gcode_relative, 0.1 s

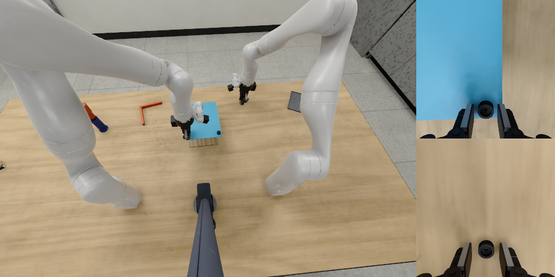R 563 -262 30, 0 0 -100, 100 0 0, 31. L 295 54 142, 0 0 -100, -100 0 0, 26. Camera -96 -5 807, 47 -4 -88, -8 -100 0

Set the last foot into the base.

T1 G91 G1 X-0.4 Y-0.6 Z-1.2
